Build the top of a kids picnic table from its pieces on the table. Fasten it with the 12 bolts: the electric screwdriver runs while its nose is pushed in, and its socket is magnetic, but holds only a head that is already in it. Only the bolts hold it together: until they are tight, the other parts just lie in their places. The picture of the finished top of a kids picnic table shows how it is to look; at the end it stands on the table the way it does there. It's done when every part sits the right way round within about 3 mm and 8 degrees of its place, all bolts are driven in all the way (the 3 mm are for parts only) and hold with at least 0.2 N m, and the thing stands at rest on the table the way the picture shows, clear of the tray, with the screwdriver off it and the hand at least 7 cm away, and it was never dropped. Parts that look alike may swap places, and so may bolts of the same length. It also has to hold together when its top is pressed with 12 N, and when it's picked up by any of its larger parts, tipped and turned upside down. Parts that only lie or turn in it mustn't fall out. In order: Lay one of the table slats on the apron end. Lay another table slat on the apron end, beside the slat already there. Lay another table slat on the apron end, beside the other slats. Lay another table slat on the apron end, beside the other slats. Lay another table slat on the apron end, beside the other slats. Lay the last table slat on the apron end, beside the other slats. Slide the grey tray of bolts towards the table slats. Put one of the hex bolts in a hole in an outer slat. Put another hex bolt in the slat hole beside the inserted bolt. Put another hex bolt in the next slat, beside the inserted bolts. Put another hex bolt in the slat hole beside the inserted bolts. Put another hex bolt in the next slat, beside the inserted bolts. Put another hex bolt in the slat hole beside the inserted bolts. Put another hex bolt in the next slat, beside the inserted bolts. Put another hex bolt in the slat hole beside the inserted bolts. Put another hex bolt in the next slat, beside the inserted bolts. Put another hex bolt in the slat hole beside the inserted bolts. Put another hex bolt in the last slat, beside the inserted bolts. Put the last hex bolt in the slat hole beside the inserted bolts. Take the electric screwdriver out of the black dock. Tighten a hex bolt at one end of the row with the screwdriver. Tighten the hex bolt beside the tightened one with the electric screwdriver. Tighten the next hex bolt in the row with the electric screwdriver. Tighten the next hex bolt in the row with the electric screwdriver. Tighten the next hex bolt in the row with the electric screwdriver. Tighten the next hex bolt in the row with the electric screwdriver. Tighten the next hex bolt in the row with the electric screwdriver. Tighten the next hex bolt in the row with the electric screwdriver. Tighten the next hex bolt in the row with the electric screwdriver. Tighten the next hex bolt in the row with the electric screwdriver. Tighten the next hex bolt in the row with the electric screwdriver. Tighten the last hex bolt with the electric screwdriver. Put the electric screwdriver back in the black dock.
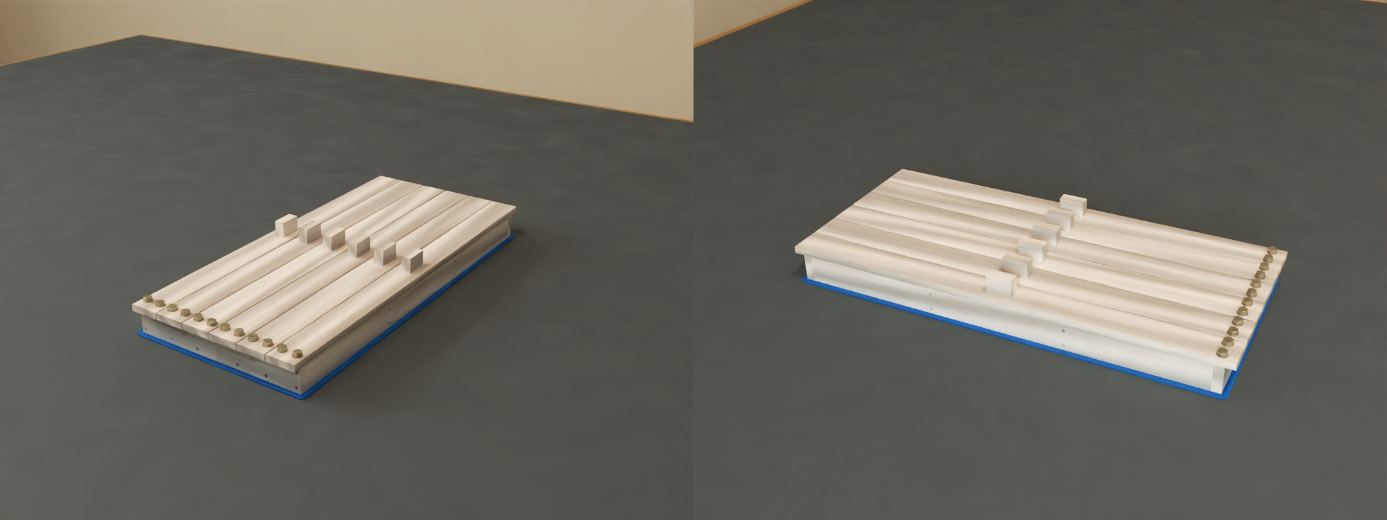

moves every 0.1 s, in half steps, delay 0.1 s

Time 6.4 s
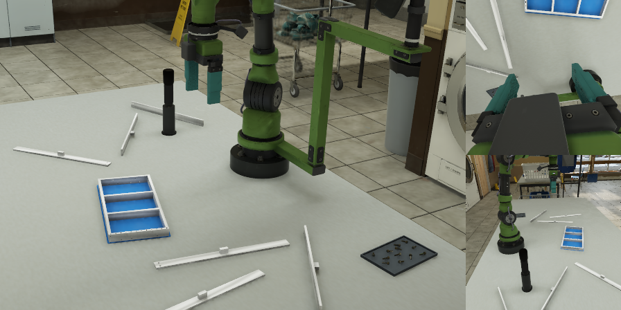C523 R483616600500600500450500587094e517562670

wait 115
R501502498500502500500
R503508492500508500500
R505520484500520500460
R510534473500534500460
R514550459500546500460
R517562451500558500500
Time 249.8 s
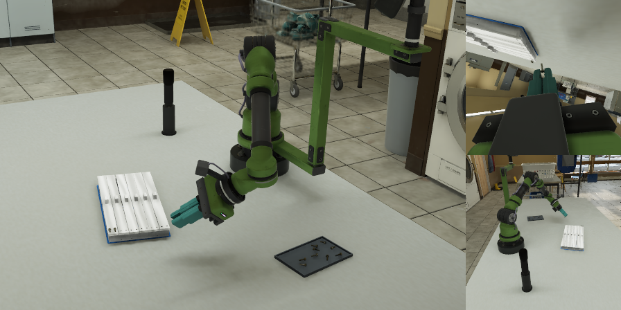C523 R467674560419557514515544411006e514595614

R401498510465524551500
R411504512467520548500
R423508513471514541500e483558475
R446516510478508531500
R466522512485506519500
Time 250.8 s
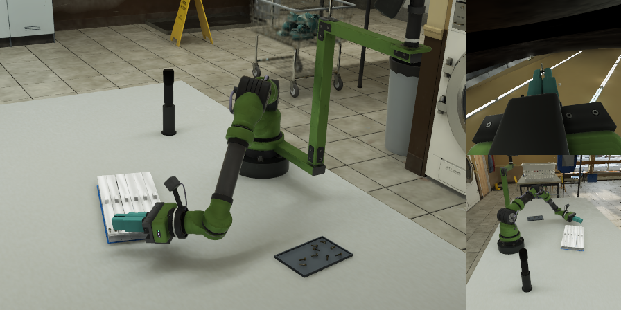C523 R436678564403514522478503402006e511616604

hold
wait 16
R501500503
R500502507
R502504508
R502504511
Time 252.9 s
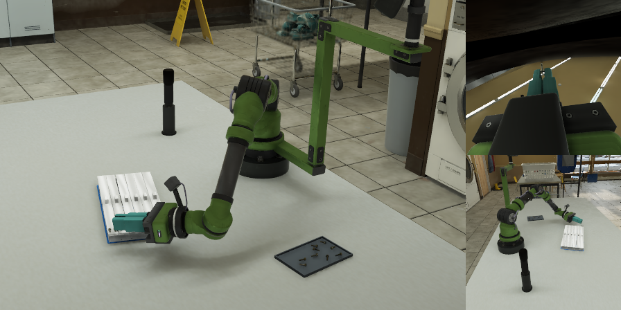C523 R437679566404515522478503402006e511615604

R502502511
R504502509
R504504509
R502504511
R501504510
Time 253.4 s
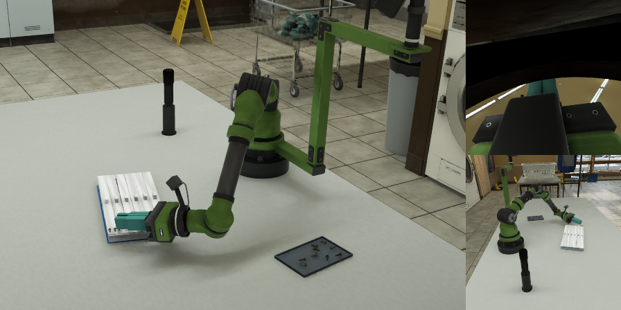C523 R437679568404515522478503402006e512614605

R502502508
R502502508
R501504506
hold
R500502500
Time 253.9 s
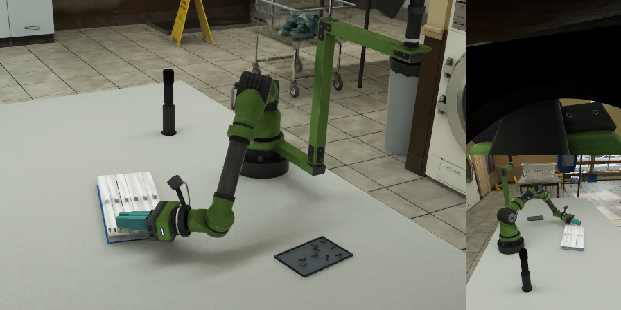C523 R438680570404515522478503402006e512613605

R500502500
R500504500
hold
R500502500
R500502500
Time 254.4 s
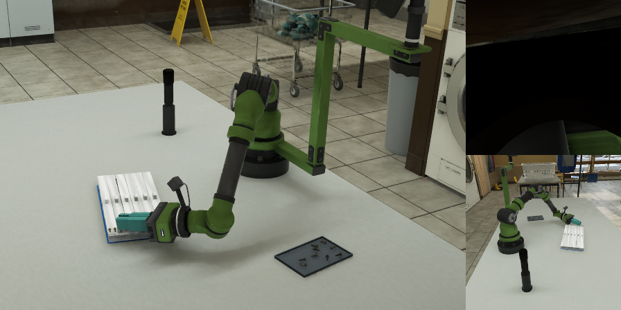C523 R438681570404515522478503402006e512613605

R500504500
R500504500
R500504500
R500504500
R500504500
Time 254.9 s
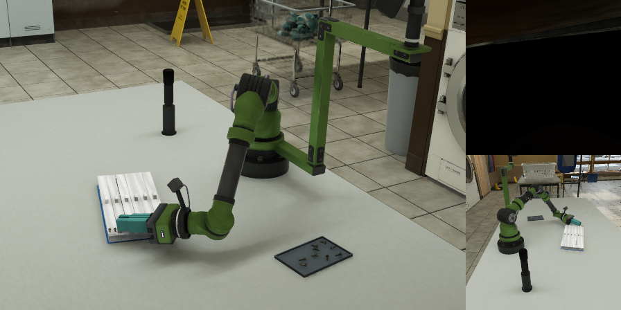C523 R438682570404515522478503402006e512614605

R500504500
hold
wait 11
R500500500500500500514
R500500500500500500506
hold
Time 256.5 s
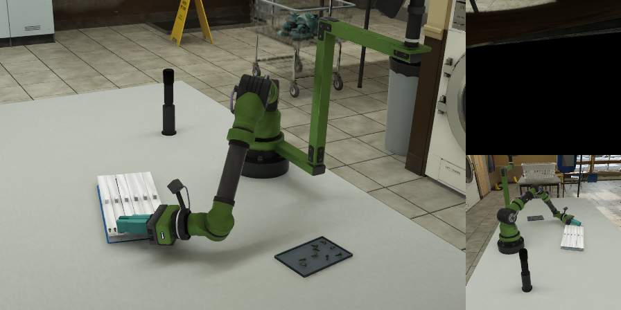C523 R438682570404515522478503402008e512615605

hold
hold
hold
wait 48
R504496500
R510490499
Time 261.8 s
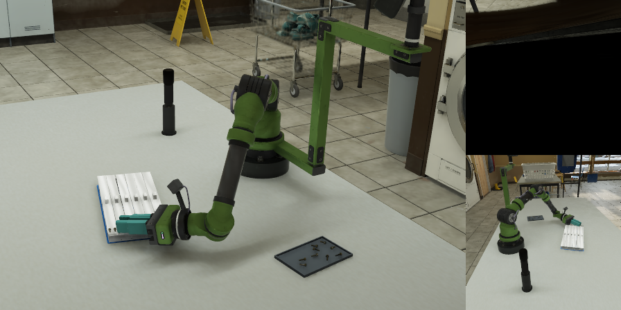C523 R438682570404515522478503402012e512614605

R518480495498500499500
R524470492494502498500
R533468493481504497500e505464515
R540470493468506494500e490456520
R547478490456510491500
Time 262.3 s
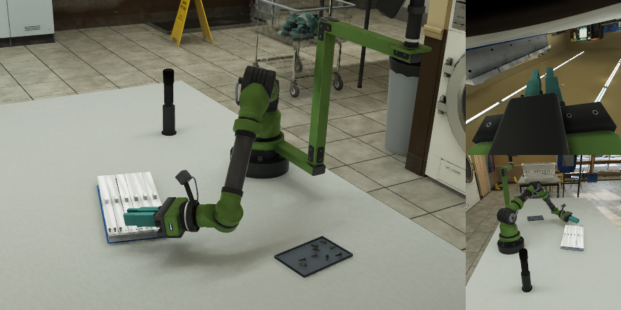C523 R444676569404518522477496403012e514609607

R551488487444514488500
R555494488439516487500
R556496486439520487500
R556498486440524486500e491474518
R555498485440526486500
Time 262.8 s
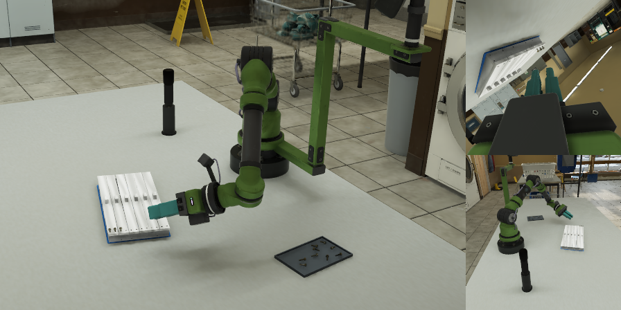C523 R458673566410539520462453421012e513598612

R556498486440528486500
R558498487443532485500
R558500487447534483500
R559502486447536483500
R559502486450540482500
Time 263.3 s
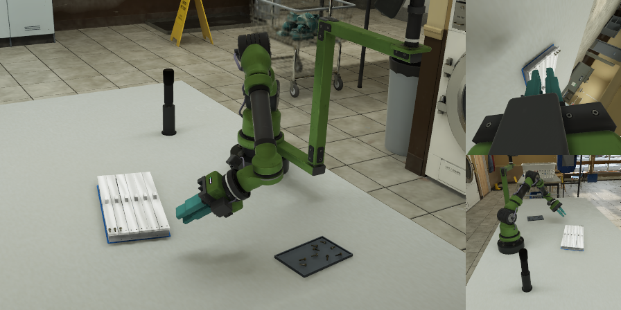C523 R476672562425564515434428476012e511591617

R559500486452542481500
R557500484452544481500
R560502484455546481500
R559504486458548480500
R559504486461548480500
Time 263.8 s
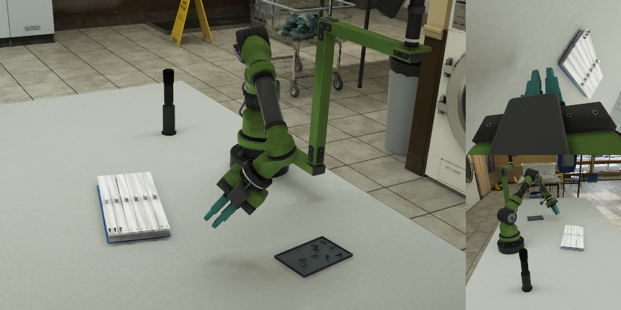C523 R491673558441580511425441531012e511589619

R559504486464550479500
R562504485465552477500
R562506485468554475500
R562506485473556476500
R562508485476558475500
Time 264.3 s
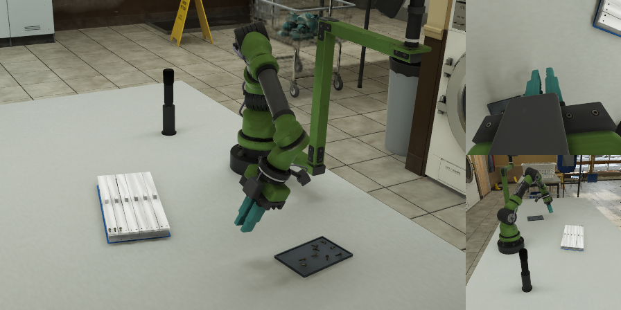C523 R510674554466594504448478583012e510588620

R562508485477558476500
R561508487480558475500
R561510487482558472500
R558510487487558473500
R558510487489556472500
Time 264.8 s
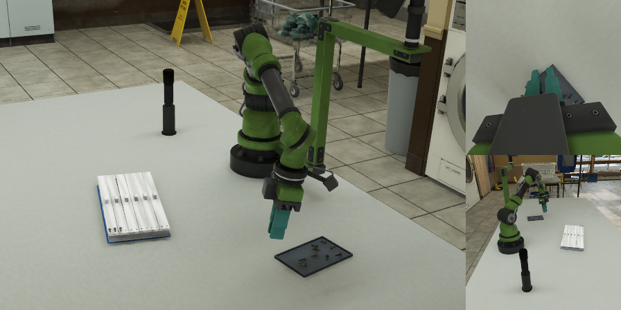C523 R525676550488599498494501600012e510589619

R550512489493546477500
R537516490497536482500
R525516495498524489500
R512512496497512493500
R504506498
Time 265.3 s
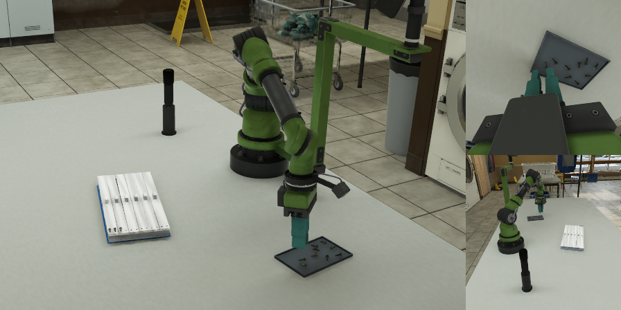C523 R538680548506600494535504594012e510591618

R500502500
R500500500500500500500
R500500500
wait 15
R503504499e495506497
R507512500
R513524499
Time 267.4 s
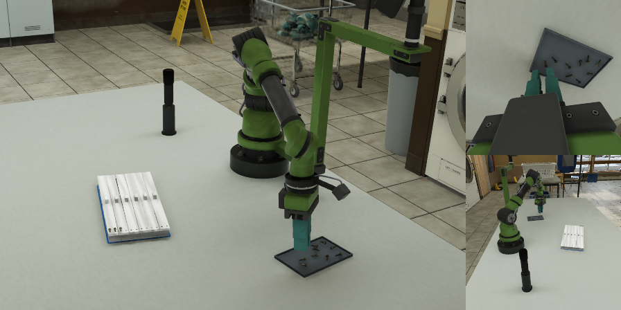C523 R538681547507600493536504593012e509592617

R519536496
R520538494
R517536496
R508526498
R504514498
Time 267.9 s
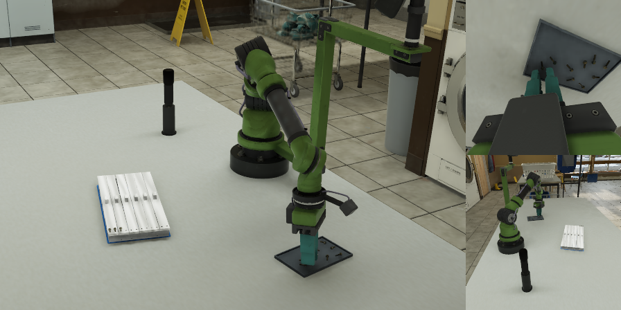C523 R542690547507600494536503593012e511596613

R501506498
hold
hold
R500502500500500500488
hold
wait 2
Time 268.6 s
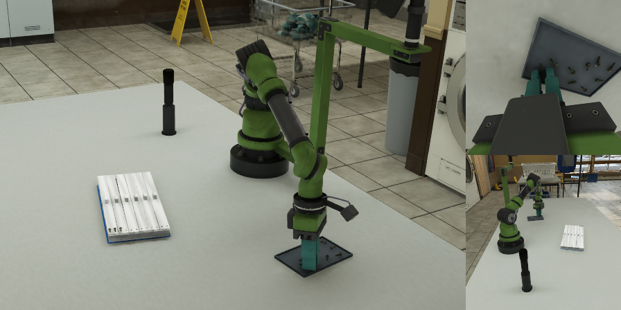C523 R543692546507600493536504593007e512597613

hold
hold
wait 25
R500496500
R499488502
R494476501501494503500
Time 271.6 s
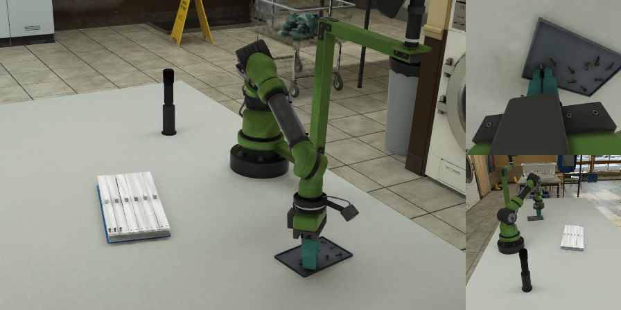C523 R543691546507600493536504593006e512597613

R486468503501488506500
R472466503502476511500
R455470507505464518500
R444476509509454523500
R438482512513446525500
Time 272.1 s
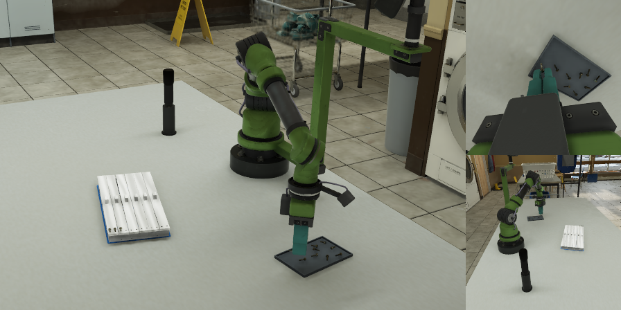C523 R535683548497600497513503599006e512594615

R433484512516442527500
R433484512519442526500
R435486513523444524500e498502499
R430488512525444523500
R430488512528444523500
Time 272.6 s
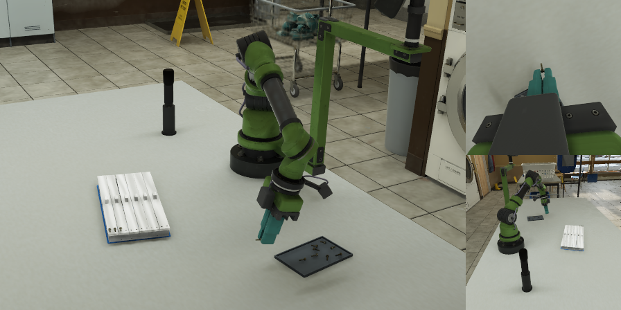C523 R517679551473596506461483591006e512593616

R432490513531444522500
R432490513534446522500
R430490512536448518500
R431490511539450518500
R433490512541452517500
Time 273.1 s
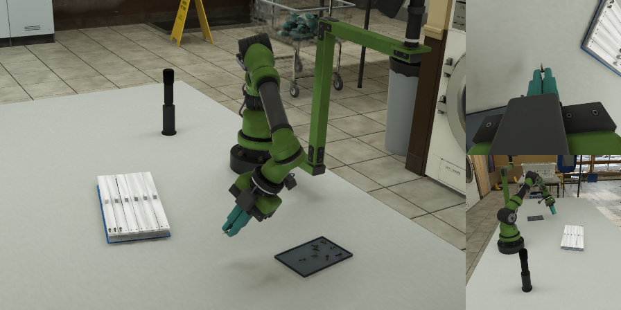C523 R495676555448584515428447545006e512594615

R433490512544454516500
R433492512547456516500
R433494512548456514500
R434494510551458513500
R436494511554462513500
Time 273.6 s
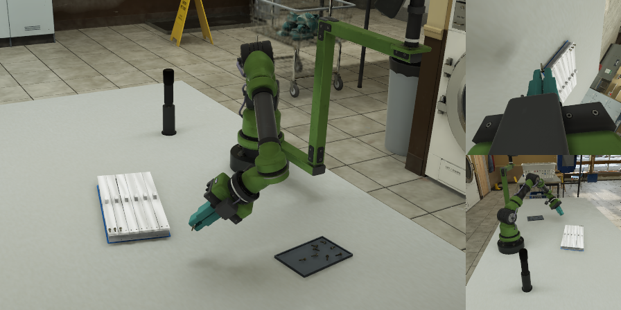C523 R476673558428566523431430485006e513598612

R436496511554466513500
R433496512555468511500
R433496512558470509500
R436498511558472509500e490528486
R436502511560474510500
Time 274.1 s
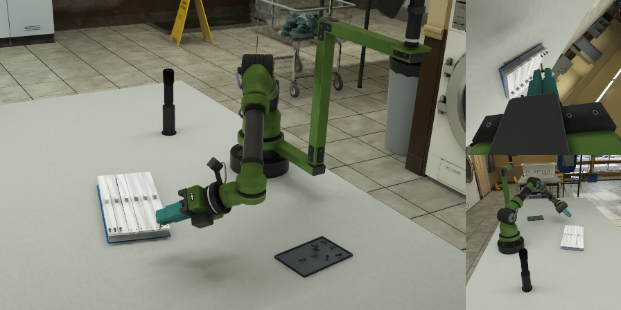C523 R458672561415543529450447431006e513604609

R436502511561478508500
R439500511562482507500
R443504511558486506500
R452510512552488507500
R464516512540492504500
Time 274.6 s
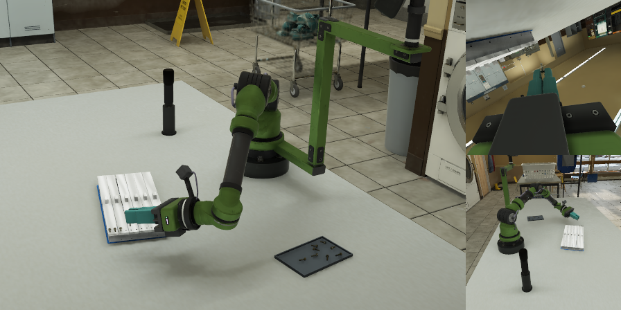C523 R443673563408521532465487407006e511613605

R476520511527496503500
R489520510513498501500
R498514506
R501508503
hold
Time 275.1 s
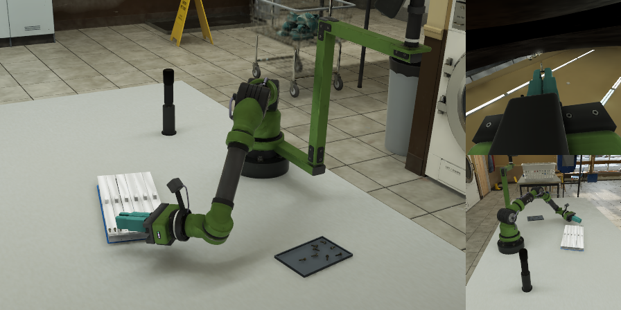C523 R439678566406514532468503405006e511619603

R500502500
hold
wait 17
R502502504
R504502509
R504502509
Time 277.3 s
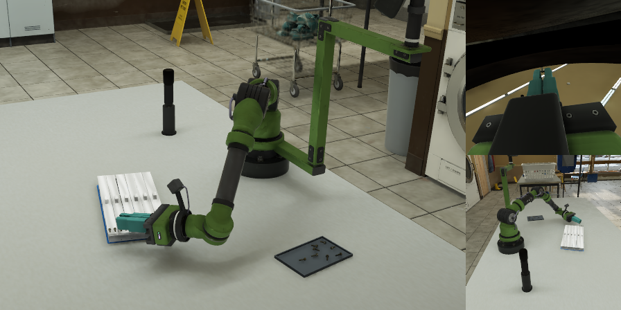C523 R439678567406514532468503405006e511619603

R504502509
R504504509
R504504509
R504502509
R504502509
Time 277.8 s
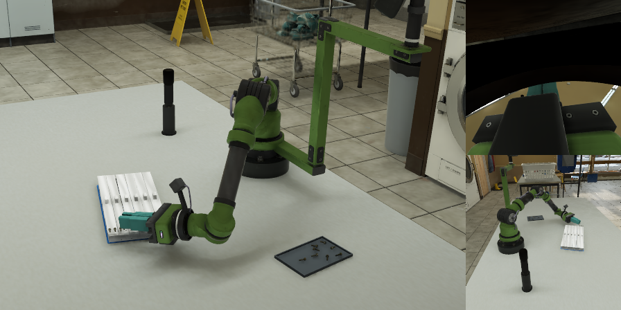C523 R440679570406514532468503405006e511617604

R504504509
R505504508
R502502504
R499502502
R499504502
